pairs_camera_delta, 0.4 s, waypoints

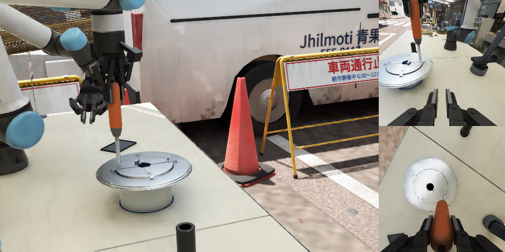R -186 -84 1126, 3 95 31, -62 26 -74, 32. L -304 -29 1369, 7 67 -74, -99 -2 -11, 14. Camera 557, -4 -95 -30

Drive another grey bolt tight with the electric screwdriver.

R: position x=+1 y=+4 z=+0 grip=-10 | L: position x=+0 y=+0 z=+0 rotation rx=-0.1 ry=+0.0 rz=+0.0
